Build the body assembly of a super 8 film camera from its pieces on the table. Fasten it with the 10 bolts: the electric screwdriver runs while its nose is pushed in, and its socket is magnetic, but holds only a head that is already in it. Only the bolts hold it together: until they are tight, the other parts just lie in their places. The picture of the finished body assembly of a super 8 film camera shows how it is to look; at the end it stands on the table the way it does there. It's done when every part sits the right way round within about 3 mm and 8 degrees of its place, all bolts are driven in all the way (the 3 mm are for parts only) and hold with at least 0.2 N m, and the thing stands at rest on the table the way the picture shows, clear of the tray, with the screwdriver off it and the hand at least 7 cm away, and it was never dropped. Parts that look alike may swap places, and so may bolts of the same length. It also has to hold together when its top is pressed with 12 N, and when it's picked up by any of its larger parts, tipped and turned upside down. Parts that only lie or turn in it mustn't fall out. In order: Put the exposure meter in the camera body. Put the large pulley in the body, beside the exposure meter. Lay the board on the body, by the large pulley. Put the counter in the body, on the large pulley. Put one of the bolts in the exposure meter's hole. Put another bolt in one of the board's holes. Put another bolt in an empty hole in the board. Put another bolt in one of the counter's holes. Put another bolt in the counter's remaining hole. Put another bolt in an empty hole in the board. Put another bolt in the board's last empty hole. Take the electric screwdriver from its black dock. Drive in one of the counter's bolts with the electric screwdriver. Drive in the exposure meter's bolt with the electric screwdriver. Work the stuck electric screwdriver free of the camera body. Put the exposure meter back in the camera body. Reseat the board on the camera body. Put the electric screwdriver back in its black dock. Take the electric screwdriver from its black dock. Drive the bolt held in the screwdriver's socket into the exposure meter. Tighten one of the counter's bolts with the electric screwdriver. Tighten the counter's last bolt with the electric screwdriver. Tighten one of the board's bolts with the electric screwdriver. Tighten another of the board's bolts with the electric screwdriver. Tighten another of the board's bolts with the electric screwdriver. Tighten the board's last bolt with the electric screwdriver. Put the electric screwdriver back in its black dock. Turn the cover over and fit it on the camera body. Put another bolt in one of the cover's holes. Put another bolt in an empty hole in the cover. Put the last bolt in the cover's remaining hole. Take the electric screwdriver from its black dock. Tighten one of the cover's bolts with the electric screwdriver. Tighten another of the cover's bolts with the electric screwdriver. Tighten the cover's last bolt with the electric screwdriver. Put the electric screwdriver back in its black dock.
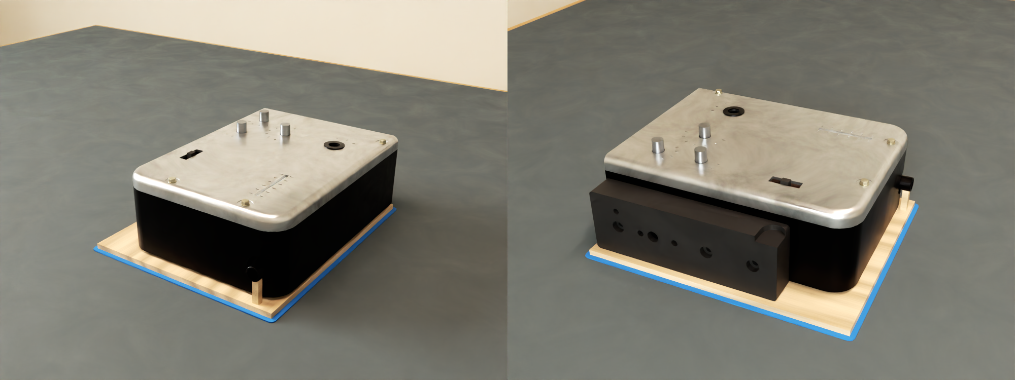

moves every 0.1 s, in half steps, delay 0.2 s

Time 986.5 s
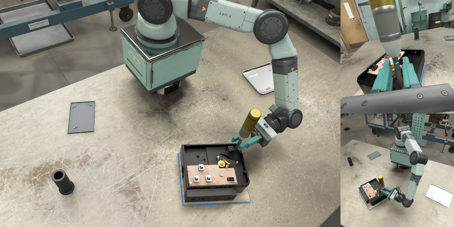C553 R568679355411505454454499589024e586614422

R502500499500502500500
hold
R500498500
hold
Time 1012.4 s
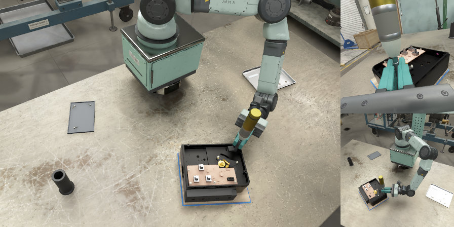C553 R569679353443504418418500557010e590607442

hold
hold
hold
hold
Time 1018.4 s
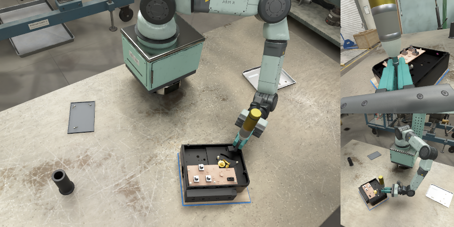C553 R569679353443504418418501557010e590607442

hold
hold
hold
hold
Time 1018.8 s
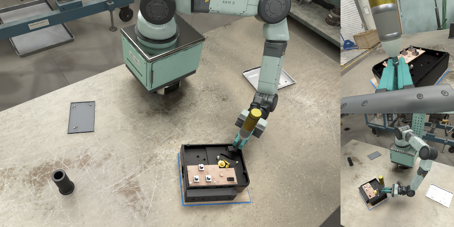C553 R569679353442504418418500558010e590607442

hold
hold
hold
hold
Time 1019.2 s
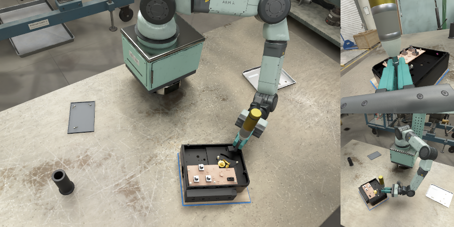C553 R569679353442504418418500558010e590607442

hold
hold
hold
hold
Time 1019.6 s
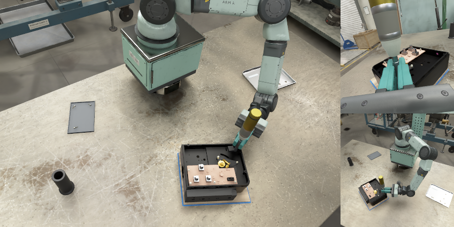C553 R569679353442504418418501558010e590607442

hold
hold
hold
hold
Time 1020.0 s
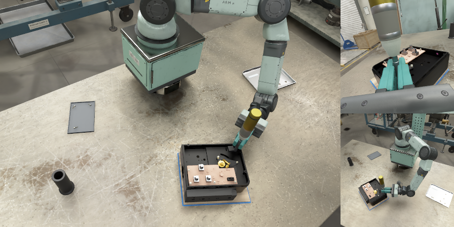C553 R569680353442504418418500558010e590607442

hold
hold
hold
R500512500
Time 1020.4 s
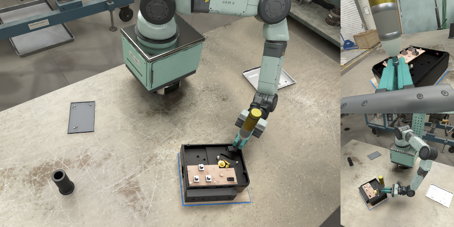C553 R569680353442504418418500558010e590607442

hold
R500514500
hold
hold
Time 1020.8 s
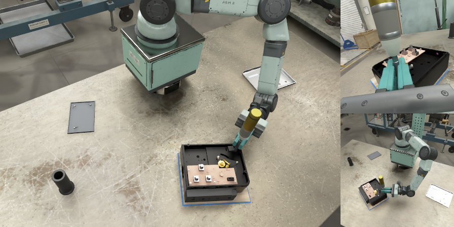C553 R569680353442504418418500558010e590607442

hold
hold
hold
hold
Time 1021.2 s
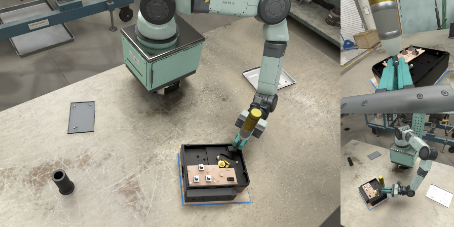C553 R569680353442504418418500558010e590608442

hold
hold
hold
hold
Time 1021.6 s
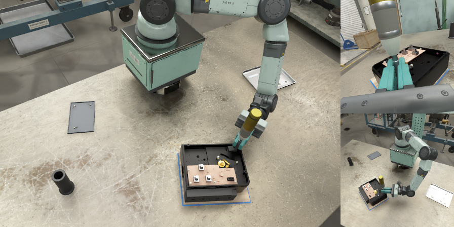C553 R569680353442504418418500558010e590608442

hold
hold
hold
hold
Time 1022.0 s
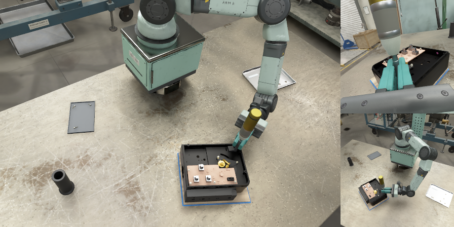C553 R569680353442504418418500558010e590608442

hold
hold
hold
hold
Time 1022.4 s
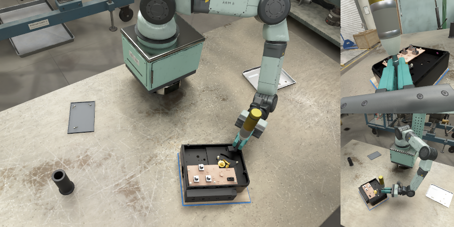C553 R569680353442504418418500558010e590608442

hold
hold
hold
R500506500
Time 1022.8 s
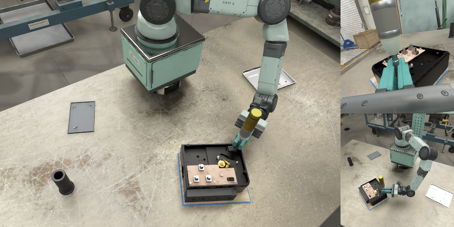C553 R569680353443504418418500558010e590608442

R500504500
R500500500
hold
hold
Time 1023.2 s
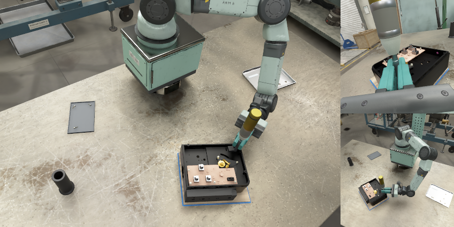C553 R569680353443505418418500558010e590608442

hold
hold
hold
hold
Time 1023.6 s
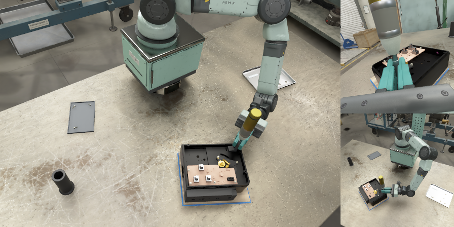C553 R569680353443505418418500557010e590607442

hold
hold
hold
hold
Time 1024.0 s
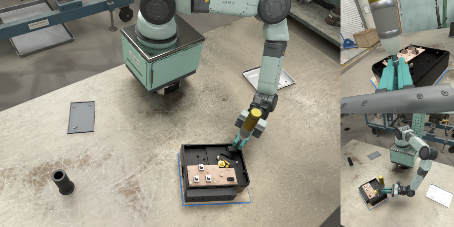C553 R569680353443505418418500557010e590607442

hold
hold
hold
hold
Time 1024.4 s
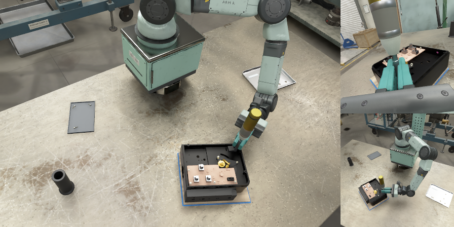C553 R569680353443506418418500557010e590607442

hold
hold
hold
hold
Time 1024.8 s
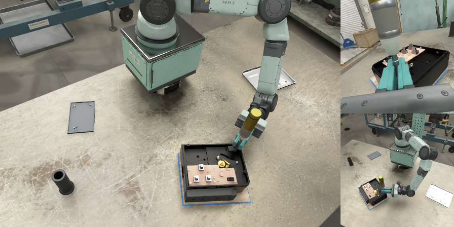C553 R569680353443506418418500557010e590607442

hold
hold
hold
hold
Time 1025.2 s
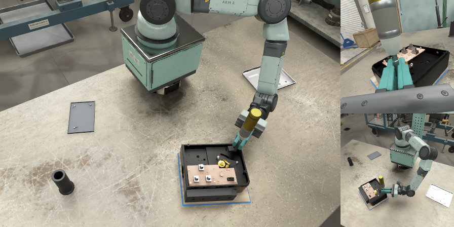C553 R569680353443506418418501557010e590607442

hold
hold
hold
hold
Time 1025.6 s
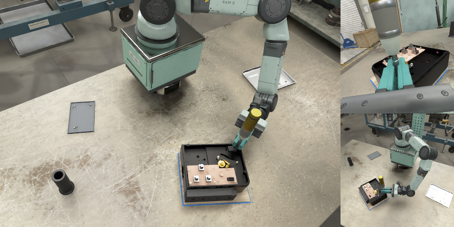C553 R569680353443506418418500557010e590607442

hold
hold
hold
hold
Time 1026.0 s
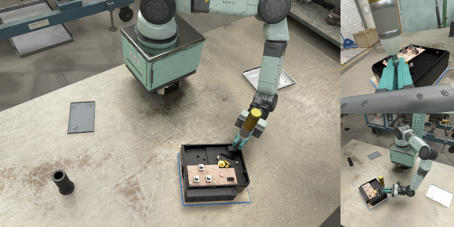C553 R569680353443506418418500557010e590607442

hold
hold
hold
hold
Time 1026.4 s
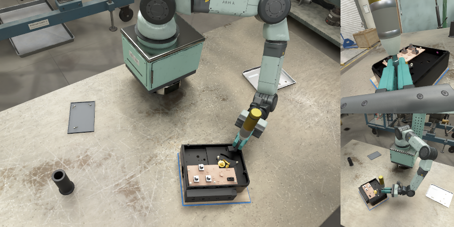C553 R569680353443505418418500557010e590607442

hold
hold
hold
hold
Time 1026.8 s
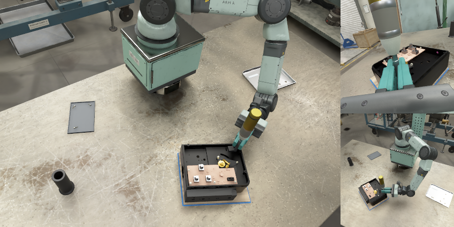C553 R569680353443506418418500557010e590607442

hold
hold
hold
hold
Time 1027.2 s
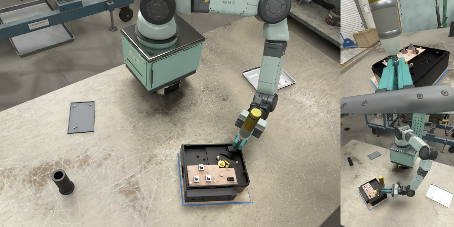C553 R569680353443506418418500557010e590607442

hold
hold
hold
hold
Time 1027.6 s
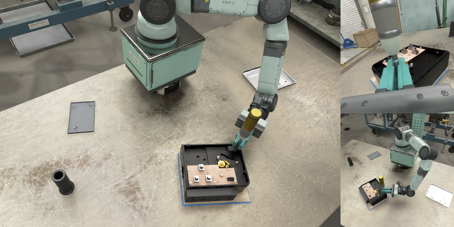C553 R569680353443506418418500557010e590607442

hold
hold
hold
hold
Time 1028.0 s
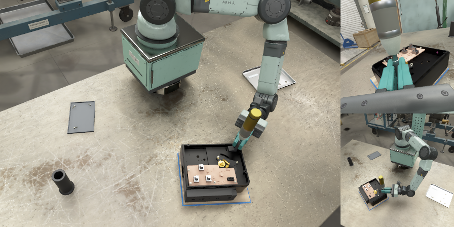C553 R569680353443506418418500557010e590607442

hold
hold
hold
R500500500500500500520
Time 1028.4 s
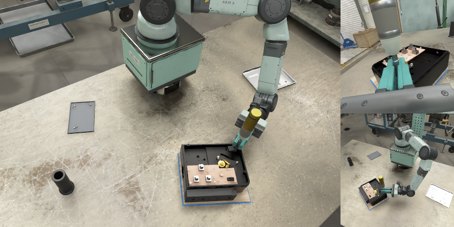C553 R569680353443506418418500557010e590607442

hold
hold
hold
hold
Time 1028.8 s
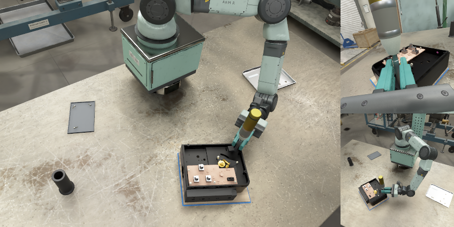C553 R569680353443506418418500557023e590607442

hold
hold
hold
hold
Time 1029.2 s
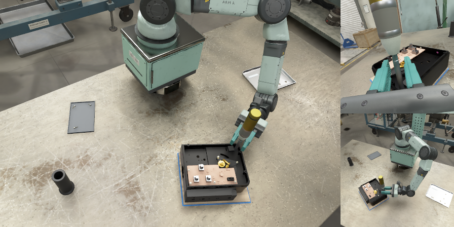C553 R569680353443506418418500557030e590607442

hold
hold
hold
hold
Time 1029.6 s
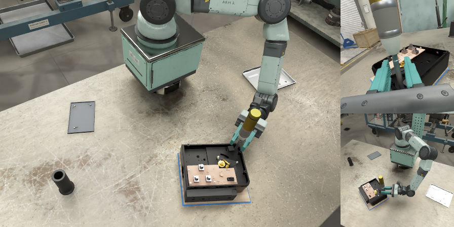C553 R569680353443506418418500557030e590607442

hold
hold
hold
hold
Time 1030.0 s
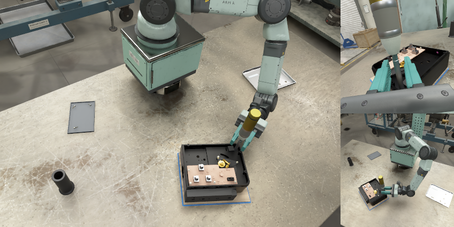C553 R569680353443506418418500557030e590607442

hold
hold
hold
hold
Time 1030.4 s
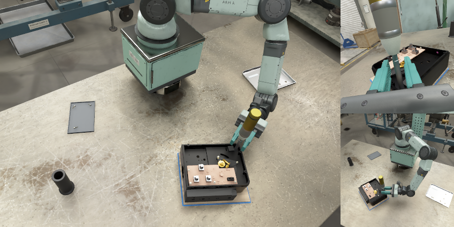C553 R569680353443506418418500557030e590607442

hold
hold
hold
hold
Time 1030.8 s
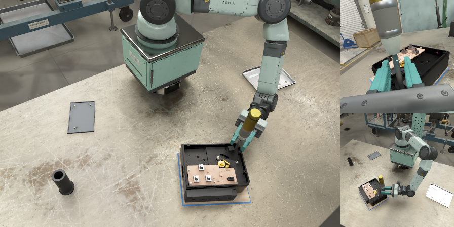C553 R569680353443506418418500557030e590607442

hold
hold
hold
hold
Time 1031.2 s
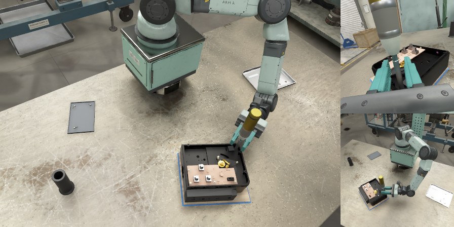C553 R569680353443506418418500557030e590607442

hold
hold
hold
hold
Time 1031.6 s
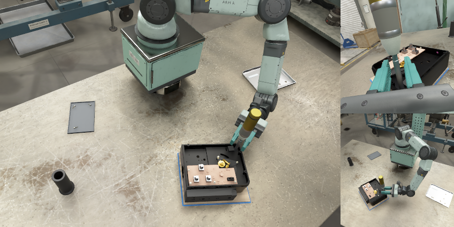C553 R569680353443506418418500557030e590607442

hold
hold
hold
hold
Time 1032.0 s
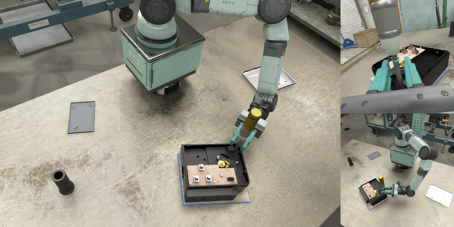C553 R569680353443506418418500557030e590607442

hold
hold
hold
hold
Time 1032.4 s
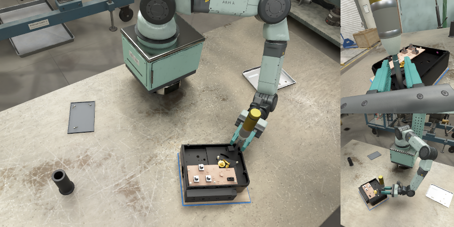C553 R569680353443506418418500557030e590607442

hold
hold
hold
hold
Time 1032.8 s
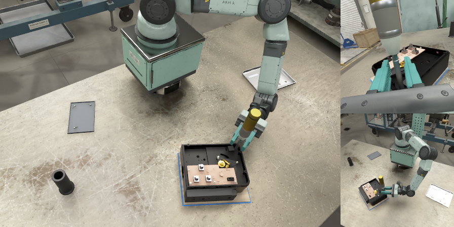C553 R569680353443506418418500557030e590607442

hold
hold
hold
hold
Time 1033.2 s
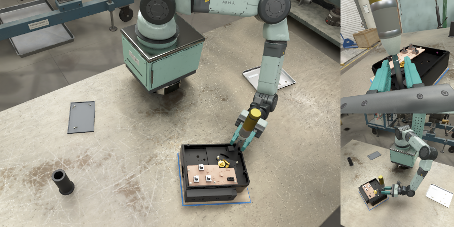C553 R569680353443506418418500557030e590607442

hold
hold
hold
hold
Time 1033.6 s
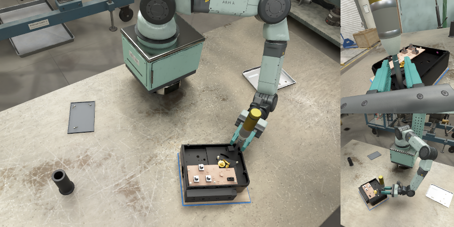C553 R569680353443506418418500557030e590607442

hold
hold
hold
R502500503
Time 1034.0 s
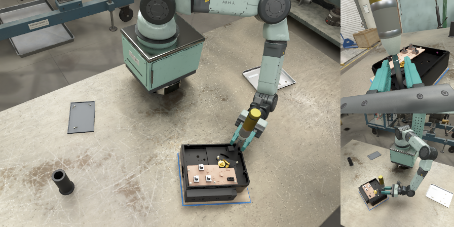C553 R569680353443506418418500557030e590607442

R506498510
R516498523
R527498540
R533492550499500498500
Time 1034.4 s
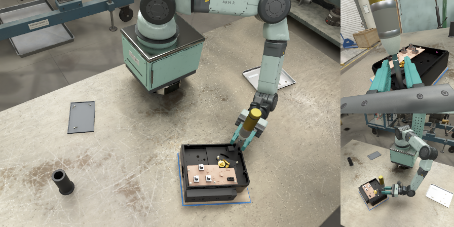C553 R569680354443506418418500557030e590607442

R530486552498502497510
R515468543496504493500
R494446532492504486516
R479426523487506480500
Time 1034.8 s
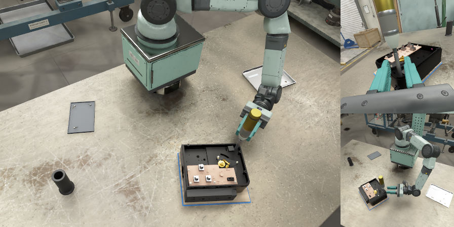C553 R575678364443506418418502558034e590604448

R471414518487508475510
R470412516488508472500e474410530
R472416515488510470500
R473420514489510467500
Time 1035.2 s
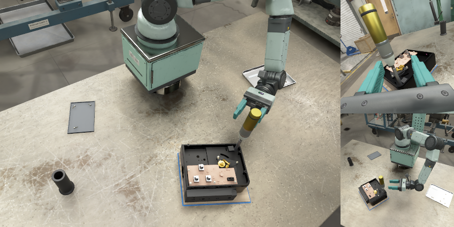C553 R572664370440508420422518560060e587589454

R477426512492510468500
R477430509492512468500
R481434507492512465500
R486444504494514464500
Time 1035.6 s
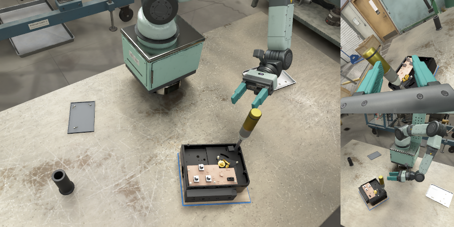C553 R567647372438517423433540563060e580570458

R487446501497514462500
R488452500497516462500
R491456496498516459500
R494464494501518460500
